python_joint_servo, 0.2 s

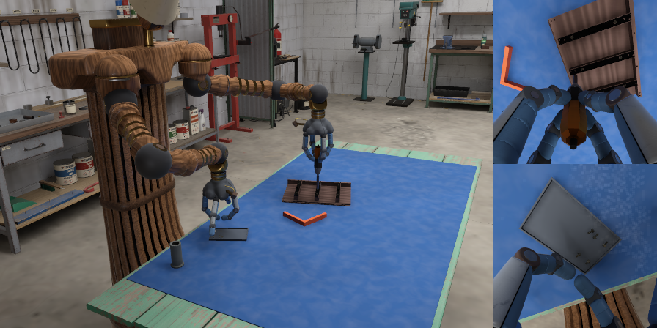R joints 39 80 -118 135 63 -79 -98, 404 -87 51, 0 0 -100, -94 -34 0, 5, tips 0 -12 163, 146 0 157, 0 13 163, -145 0 158. L joints 64 79 -85 110 81 -96 0, 639 355 215, 3 -2 -100, -70 71 -3, 24, tips 0 21 179, 22 0 178, 0 -23 179, -21 -1 178. Torso joints 314. Base. Camera 1338 -1448 866, -48 81 -33, 87 50 -3
right.servo_j([0.684, 1.396, -2.051, 2.363, 1.096, -1.374, -1.715])
right.gripper.move(0.005)
right.move_thumb(0.000, -0.012, 0.163)
right.move_index(0.146, 0.000, 0.157)
right.move_middle(0.000, 0.013, 0.163)
right.move_ring(-0.145, 0.000, 0.158)
left.servo_j([1.124, 1.378, -1.491, 1.928, 1.407, -1.676, -0.005])
left.gripper.move(0.024)
left.move_thumb(0.000, 0.021, 0.179)
left.move_index(0.022, 0.000, 0.178)
left.move_middle(0.000, -0.023, 0.179)
left.move_ring(-0.021, -0.001, 0.178)
torso.move(0.314)
base.move(0.000, 0.000, 0.000)

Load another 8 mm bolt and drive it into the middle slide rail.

right.servo_j([0.684, 1.395, -2.053, 2.362, 1.096, -1.374, -1.715])
right.move_middle(0.000, 0.012, 0.162)
right.move_ring(-0.146, 0.000, 0.158)
left.servo_j([1.125, 1.352, -1.515, 1.924, 1.374, -1.661, -0.008])
left.gripper.move(0.010)
left.move_thumb(0.004, -0.006, 0.162)
left.move_index(-0.010, 0.001, 0.159)
left.move_middle(0.000, 0.016, 0.152)
left.move_ring(0.007, 0.000, 0.161)
